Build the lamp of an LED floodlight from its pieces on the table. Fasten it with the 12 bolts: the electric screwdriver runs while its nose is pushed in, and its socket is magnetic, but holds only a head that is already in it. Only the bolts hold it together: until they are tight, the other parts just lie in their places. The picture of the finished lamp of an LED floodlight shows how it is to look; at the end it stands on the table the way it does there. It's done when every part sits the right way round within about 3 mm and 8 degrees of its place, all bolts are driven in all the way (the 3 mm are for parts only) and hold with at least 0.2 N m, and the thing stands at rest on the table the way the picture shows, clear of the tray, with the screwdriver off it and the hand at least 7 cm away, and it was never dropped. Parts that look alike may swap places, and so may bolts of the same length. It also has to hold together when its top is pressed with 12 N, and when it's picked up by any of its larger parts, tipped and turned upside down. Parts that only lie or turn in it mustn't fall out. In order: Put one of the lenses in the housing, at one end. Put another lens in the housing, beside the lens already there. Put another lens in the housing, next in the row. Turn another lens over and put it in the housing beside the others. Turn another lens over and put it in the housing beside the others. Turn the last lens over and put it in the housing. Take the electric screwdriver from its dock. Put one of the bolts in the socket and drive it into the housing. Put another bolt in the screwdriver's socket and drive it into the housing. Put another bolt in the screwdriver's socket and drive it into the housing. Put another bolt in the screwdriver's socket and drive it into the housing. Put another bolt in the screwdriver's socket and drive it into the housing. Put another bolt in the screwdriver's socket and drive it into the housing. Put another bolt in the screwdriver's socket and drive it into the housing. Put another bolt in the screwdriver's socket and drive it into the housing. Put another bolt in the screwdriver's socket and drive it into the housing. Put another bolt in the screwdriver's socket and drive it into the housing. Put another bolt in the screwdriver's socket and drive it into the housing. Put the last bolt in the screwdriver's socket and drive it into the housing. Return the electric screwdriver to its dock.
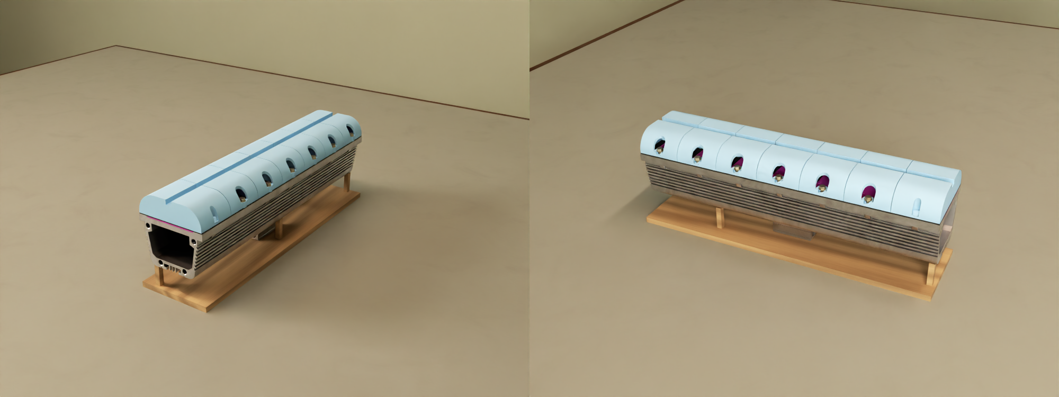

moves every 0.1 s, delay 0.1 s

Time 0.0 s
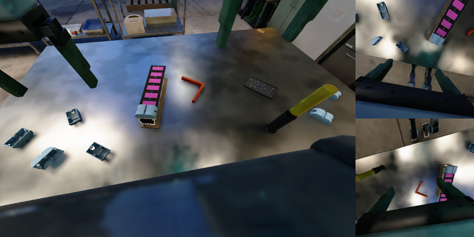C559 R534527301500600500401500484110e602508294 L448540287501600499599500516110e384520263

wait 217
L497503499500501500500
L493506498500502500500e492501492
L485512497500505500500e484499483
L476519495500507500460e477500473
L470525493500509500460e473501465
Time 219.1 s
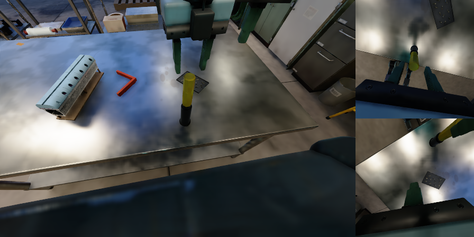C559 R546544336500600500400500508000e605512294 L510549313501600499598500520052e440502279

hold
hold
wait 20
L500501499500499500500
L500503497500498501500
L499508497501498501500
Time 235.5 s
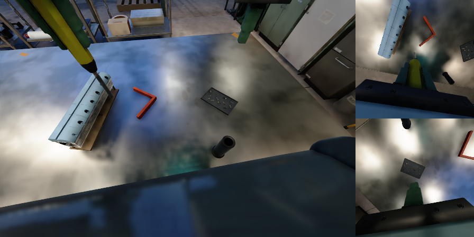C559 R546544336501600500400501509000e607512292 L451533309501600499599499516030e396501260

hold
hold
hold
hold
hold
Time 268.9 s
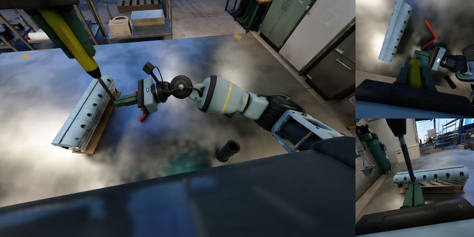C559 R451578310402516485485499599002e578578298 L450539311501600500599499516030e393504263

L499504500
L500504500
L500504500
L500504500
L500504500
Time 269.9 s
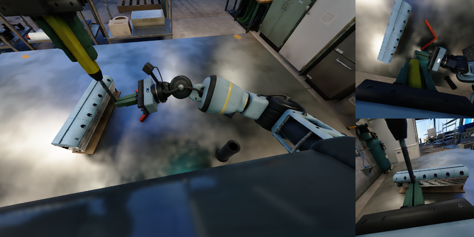C559 R451579310403517485485499599002e578578298 L450540311501600500599499516030e393505263

L500497501
hold
hold
hold
hold
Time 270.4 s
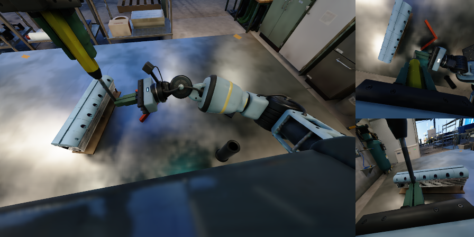C559 R451578310402516485485499599001e578578298 L450539311501600499599499516030e393505263

hold
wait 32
R500500500500499500514
R500500500500499500509
hold
hold
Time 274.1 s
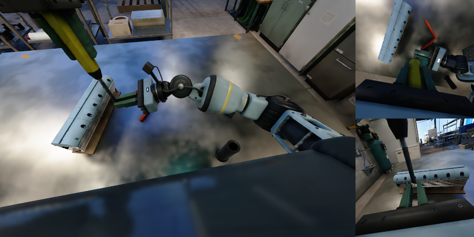C559 R451579310403516484484499599014e578578298 L450539311501600499599499516030e393505263

R502500500 L499498499
R505499501 L498497499
R511499503497501499500 L495497502
R518501504493502496500 L490497508
R524503506487504492500 L486498516
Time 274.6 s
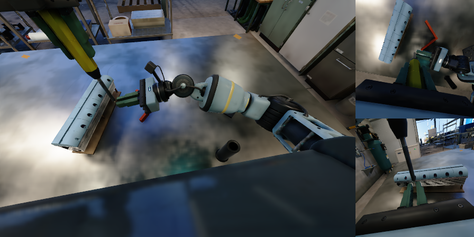C559 R453578310403517485485501599010e580578298 L449539311501600500599499516030e393505263

R529505508479506487500 L482499524e503501504
R534507509472509484500e528472504 L479501531
R536509510469511481500 L478502536
R537511509467513480500 L478503538
R537509510467516480500 L477502540e518502514
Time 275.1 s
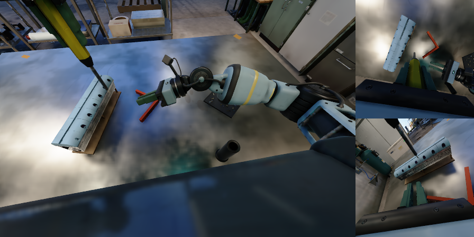C559 R469582315407535487504544590010e594565299 L439539326501600499599499516030e395507266

R538511510468518480500 L477504539
R536510511469520481500 L478503539
R535511512471521481500 L481505534
R536510514472523480500 L487506525
R536510514473525481500 L493505516
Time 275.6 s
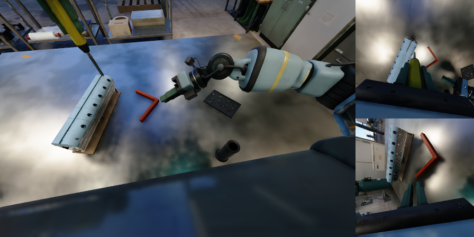C559 R490588320420559490550576542010e605549298 L427542346502600499599498516030e408510275

R536510512474527481500 L497503508
R536511510476528481500 L499501502
R536510510478529482500e506477496
R536510510480531482500
R536510510482533482500
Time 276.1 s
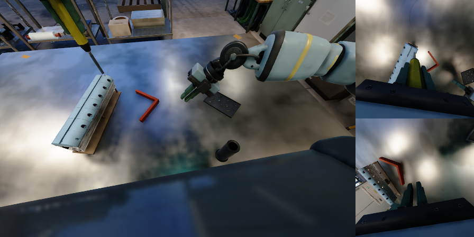C559 R510594327440579493578557473010e610538296 L425545351501600500599499516030e412512278

R537512509483533482500
R539511509485534483500 L500499500
R540511509487536483500
R539509509489536484500
R538508510491537484500e501486497
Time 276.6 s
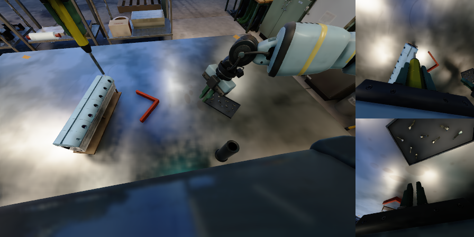C559 R531600332465594497552517416010e613531294 L425545351501600500599499516030e412512278

R538509511493538484500
R536509512496536485500
R534510510497534486500
R529510508498529488500
R521510506499520492500e496497502
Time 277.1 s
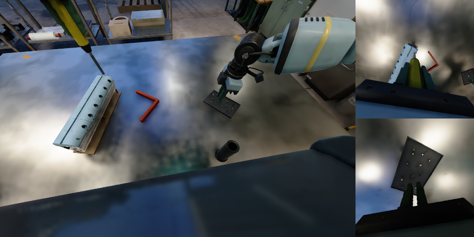C559 R551605338491600500488499401010e613526293 L425545351501600500599499516030e412512278

R513508504500512495500
R505505502
R500503501500501499500
hold
hold
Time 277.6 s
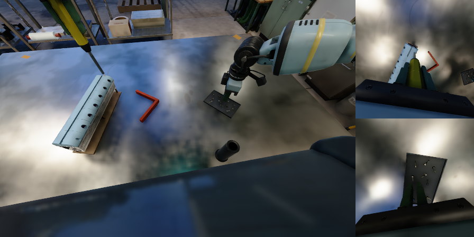C559 R557609340500600500467500406010e612525293 L425545351501600500599499516030e412512278

hold
hold
hold
hold
hold
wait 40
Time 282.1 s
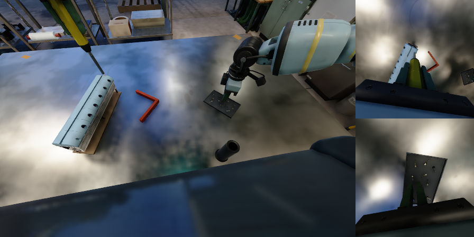C559 R557609340500600500467500406010e612525294 L425545351501600500599499516030e412512278

hold
hold
hold
hold
hold
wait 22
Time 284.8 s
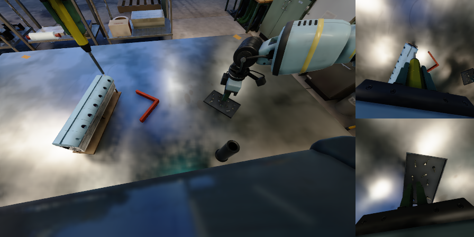C559 R557609340500600500467500406010e612525294 L425545351501600500599499516030e412512278

R501501499500501500500 L502499499
R504502499500503500500 L505500498
R506504499500505500500 L507503497
R506505499500505500500 L506506497
R504505499500503500500 L503508497
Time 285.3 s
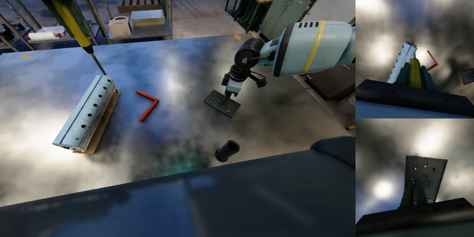C559 R559610339500600500462500407010e612525293 L427546350501600500599499516030e411512278

R502505499 L501509498
R501505499 L500509499
R500504499 L500506500
R500503499 L500502500
L500501500
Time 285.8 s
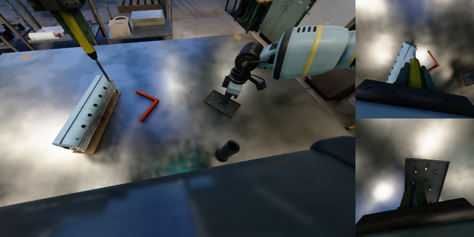C559 R560612339500600500461500408010e613527293 L428550350501600500599499516030e408514277

hold
L500501500
L500500499
L500500499
L500501500
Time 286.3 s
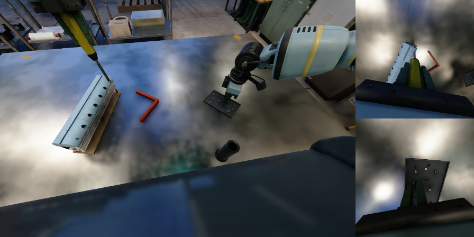C559 R560612339500600500461501408010e613527293 L427551349501600500599499516030e408515277

hold
L501502501
L501503501
hold
R500502499500500500496 L500503500
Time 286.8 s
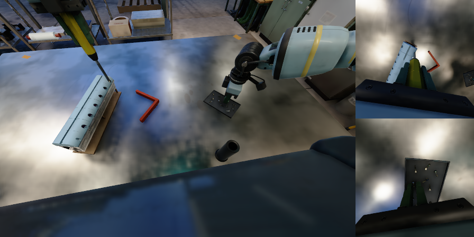C559 R560612339500600501461501408010e613527293 L428551350501600500599499516030e408515277

hold
R501502501500500500497
hold
hold
hold
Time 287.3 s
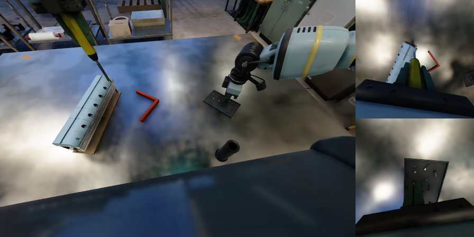C559 R559612339500600500461500408002e613527293 L428551350501600500599499516030e407515277

R501502501500500500497
hold
hold
hold
R500502500
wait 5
L500501501
L500500501
L501499500
L501498500
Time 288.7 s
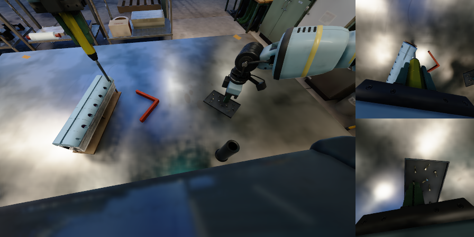C559 R560612339500600500460500408002e613527293 L427551350501600500599499516030e408515277

L501497500
L500498500
hold
L500501500e500497499
L500501500
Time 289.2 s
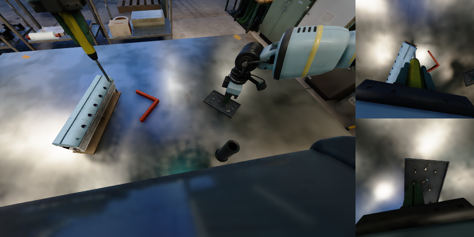C559 R560612339500600500460500408002e613527293 L428551349501600500599499516030e408515277

L499500501
hold
L500500500
hold
L500500500
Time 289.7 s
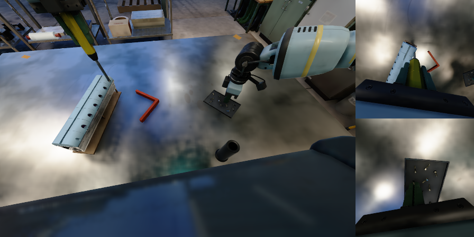C559 R560612339500600500460500408002e613527293 L428551350501600500599499516030e408514277

hold
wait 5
R500500500 L500500500
R500497500 L500501500
R498493500500498501500 L500502499
R494488499500494502500 L500503499
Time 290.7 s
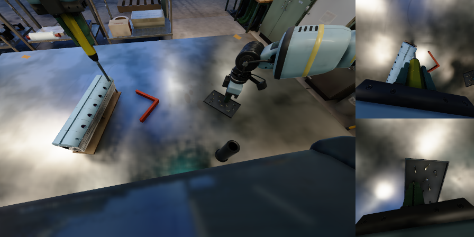C559 R559611339500600500461500408002e614526293 L428552349501600500599499516030e407514277

R486486498501487505500 L500504500
R477486497501479508500 L501505500
R469488496501471511500 L501505500
R463490494503465514500e498504502 L500506500
R461491493505462516500
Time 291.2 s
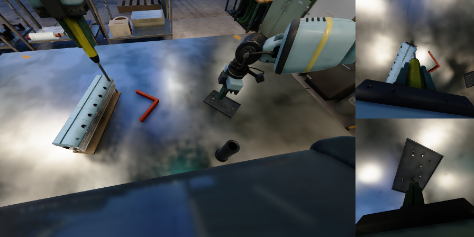C559 R548604337485599499498499400002e614526292 L428553349501600500599499516030e407515277

R461490494507461516500
R461490494509462516500
R461490494511463517500
R461489493513464518500
R462489493516465518500e495512504
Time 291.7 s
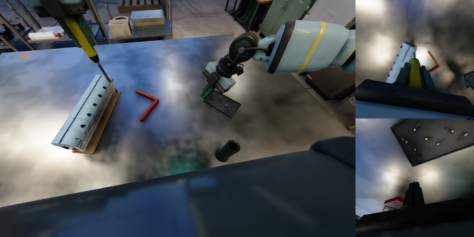C559 R526598333458591495562524425002e612531294 L428553349501600500599499516030e406515277

R462490494518466518500
R461491494520466518500 L499505501
R461493493521468518500
R462489494523470519500
R462487495525471519500
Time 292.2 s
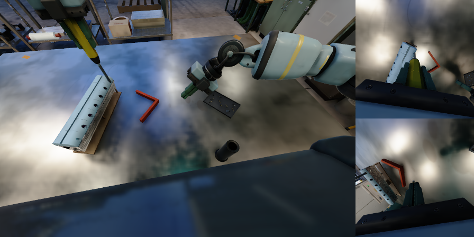C559 R505594330434575491575565489002e608541297 L428554350502600500599498516030e406516277

R463486495526473519500
R463487494528475520500 L500504501
R463490493529476520500
R463491493531478520500 L500505501
R462491494532480520500
